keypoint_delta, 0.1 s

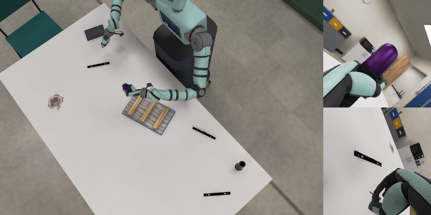R -494 1851 1173, -23 96 17, -62 -1 -79, 0, tips 15 34 90, 16 45 91, 6 36 58. L -300 1599 737, -69 -11 72, 72 0 69, 0, tips 31 -50 88, 16 -30 66, 5 -27 63. Base. Camera 1909, -4 94 34, 100 5 0

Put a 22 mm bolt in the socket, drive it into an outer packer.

R527488458482497495486496493t500502499i500499499m500500500 L472490500501503503501505503t498487492i502491476m500491477 B500500500
